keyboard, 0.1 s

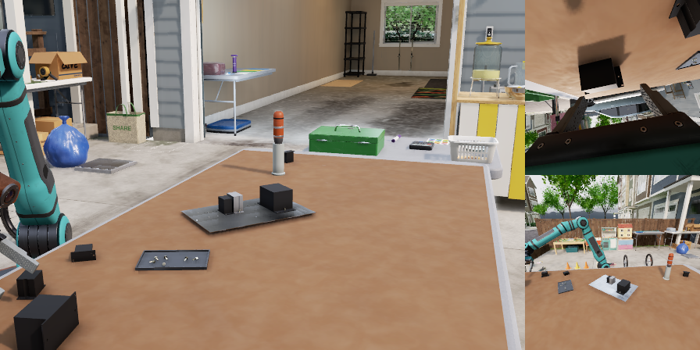R -407 384 837, 82 57 -10, 13 0 99, 95. Camera 475, 0 25 97, 100 0 0

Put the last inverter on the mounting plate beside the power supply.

> f6 s6
